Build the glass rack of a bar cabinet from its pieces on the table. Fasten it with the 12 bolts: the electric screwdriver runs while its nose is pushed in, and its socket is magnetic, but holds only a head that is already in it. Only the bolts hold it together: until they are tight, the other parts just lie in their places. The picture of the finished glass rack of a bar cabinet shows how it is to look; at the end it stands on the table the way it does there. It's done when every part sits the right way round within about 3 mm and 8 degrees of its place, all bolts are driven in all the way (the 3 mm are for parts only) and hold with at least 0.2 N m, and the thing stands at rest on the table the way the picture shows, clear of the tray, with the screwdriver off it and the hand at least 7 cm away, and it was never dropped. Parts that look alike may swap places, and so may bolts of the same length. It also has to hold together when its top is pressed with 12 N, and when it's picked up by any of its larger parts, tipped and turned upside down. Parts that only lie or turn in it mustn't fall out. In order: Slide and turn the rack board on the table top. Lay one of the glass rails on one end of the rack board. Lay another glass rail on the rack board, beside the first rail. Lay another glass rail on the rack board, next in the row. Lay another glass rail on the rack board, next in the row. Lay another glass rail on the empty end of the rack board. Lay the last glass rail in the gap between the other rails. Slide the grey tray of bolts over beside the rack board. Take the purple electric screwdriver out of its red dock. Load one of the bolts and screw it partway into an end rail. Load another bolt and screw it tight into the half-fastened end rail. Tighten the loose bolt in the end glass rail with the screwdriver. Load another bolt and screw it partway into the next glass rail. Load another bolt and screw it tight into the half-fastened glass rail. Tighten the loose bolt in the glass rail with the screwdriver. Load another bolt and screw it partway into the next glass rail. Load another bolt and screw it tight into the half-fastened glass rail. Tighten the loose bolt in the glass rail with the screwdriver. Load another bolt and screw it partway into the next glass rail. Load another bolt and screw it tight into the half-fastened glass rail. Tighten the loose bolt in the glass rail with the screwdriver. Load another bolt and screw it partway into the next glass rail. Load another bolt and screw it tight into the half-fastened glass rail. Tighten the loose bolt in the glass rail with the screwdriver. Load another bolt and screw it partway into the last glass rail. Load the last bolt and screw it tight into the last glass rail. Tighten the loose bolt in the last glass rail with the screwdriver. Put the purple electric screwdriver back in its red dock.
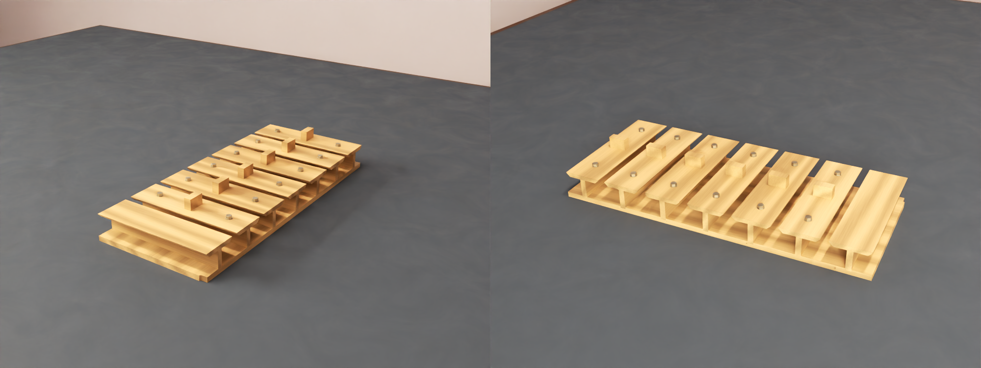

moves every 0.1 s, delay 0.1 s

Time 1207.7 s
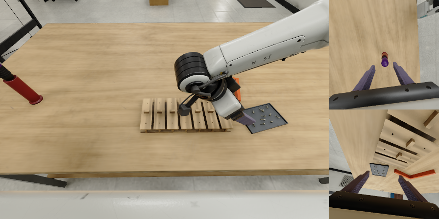C555 R562588312573566517476501597108e579511296 L368547336498600501502501400067e378511269

L501500500500500500500
hold
hold
hold
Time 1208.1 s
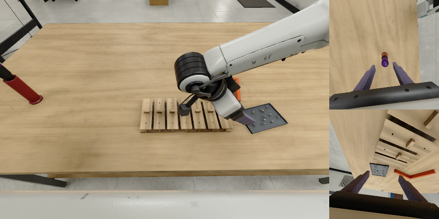C555 R562588312573566517476501597108e579511296 L368547336498600501502501400064e378511269

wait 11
L500501500
L500505500
L500510499
L500519498
L501526498500500500494
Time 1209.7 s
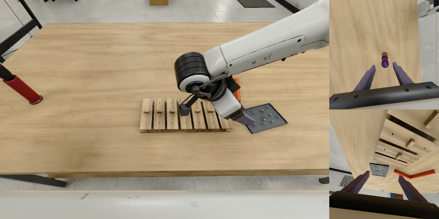C555 R562588312573566517476501597108e579511296 L368550336498600501502501400064e376514267

L501531498
L501533498501501500487
L500533499
L500531500500500499490
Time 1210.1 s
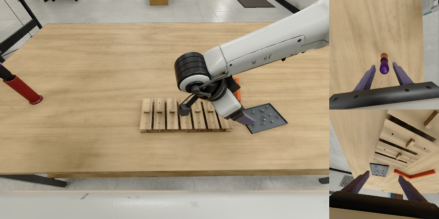C555 R562588312573566517476501597108e579511296 L369564335497600502501502400051e371521263

L500526500
L500520500500500500500
L500513500
L500507500
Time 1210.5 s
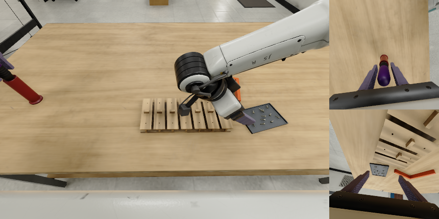C555 R562588312573566517476501597108e579511296 L369574335498600501501501400048e370524262

L500503500
L500501500500500500460
L500500500500500500460
L500500500500500500460
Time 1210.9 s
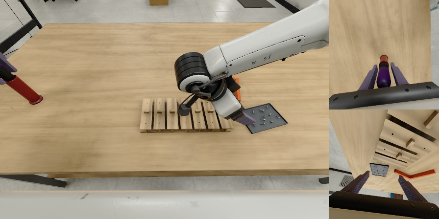C555 R562588312573566517476501597108e579511296 L369576335498600501501501400048e370525262

hold
hold
L500499500500500500468
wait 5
Le502530508
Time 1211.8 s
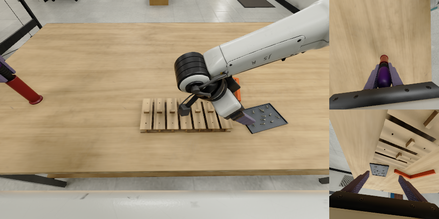C555 R562588312573566517476501597108e579511296 L369576335498600501501501400031e370525262

hold
hold
hold
L500498500
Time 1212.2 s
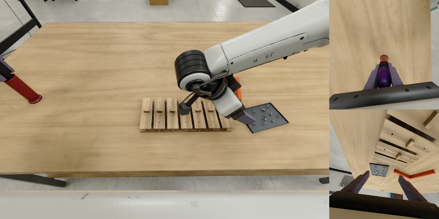C555 R562587312573566517476501597108e580510296 L369575335498600501501501400031e371531264

L500496500
L500491500
L500483500
L501473500
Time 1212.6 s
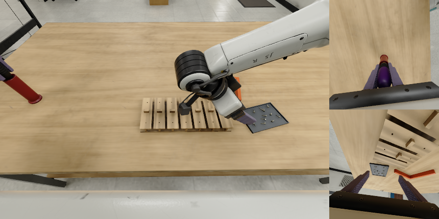C555 R562587312573566517476501597108e580510296 L368573335498600501501501400031e371531264

L501465500e506483507
L502459499e506471504
L503456498e508462501
L505458496e508462497
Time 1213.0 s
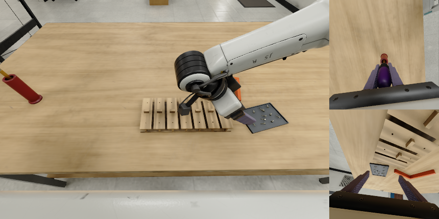C555 R562588312573566517476501597108e579510296 L369560335498600501501501400031e373523267

L510463493e506467493
L516471491e503474490
L520481489e501483490
L519489490
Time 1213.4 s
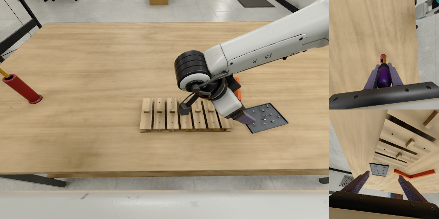C555 R562588312573566517476501597108e579510296 L374543332498600502501502400031e375507263

L514495492e498496493
L509498495
L504499498
hold
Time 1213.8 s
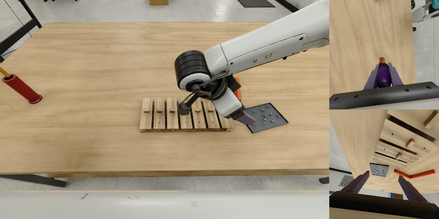C555 R562587312573566517476501597108e579510296 L380541329498600501501501400031e375506261

hold
hold
hold
R498500501 L499499498 B494500507
R493500504500498500500 L493499492500498500500e496499491 B481500522
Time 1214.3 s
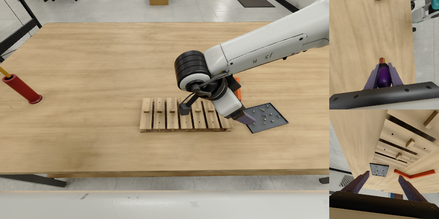C555 R562588312573566517476501597108e579510295 L380541329498600501501501400031e374506260

R484499507500495500500 L482498480501495500500e491499480 B466499539
R477498509501494500500 L474497471501494499500e487501472 B454498553
R476498510501494500500 L475498471501494499500e488501473 B447497561
R480499509500494500500 L481499477500495500500e492500478 B444497565
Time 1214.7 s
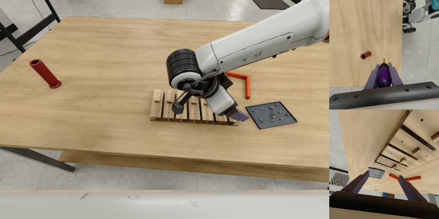C555 R556587315572567521471501596108e575510297 L373541322498600501507502400031e371506254

R488500505 L489498485 B446497563
R497500502 L498498496 B452497555
R508501498500501500500 L508499508499501501500 B463498543
R517502495500503500500 L517499519499503501500e507496518 B477499527
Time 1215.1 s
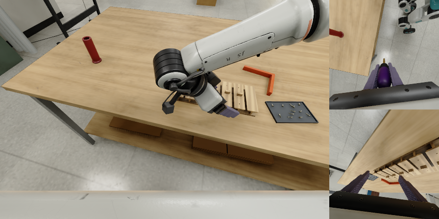C555 R551587318571566524466501594108e570511298 L368541316499600502511502401031e369507248

R523502491500506501500 L523499527499506501500 B490500509
R527502488500507501500 L529501533499507500500e515495530 B491500490
R530501485500508500500 L533499535500508500500 B479500472
R529499481500508500500 L534498531501508500500 B463501457
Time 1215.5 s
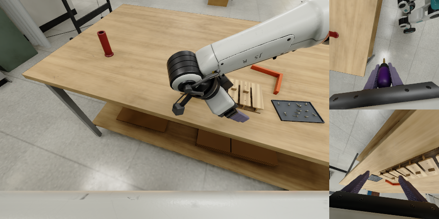C555 R560588313572567519473501596108e578510296 L377542326498600501504501400031e374505257

R527498480500508500500 L533496527502507501500 B451503445
R523499484500507500500 L529497523501506501500 B444503437
R517499488500505499500 L522499518500505500500 B443503435
R510499493 L513499509501503500500e507503510 B447503438
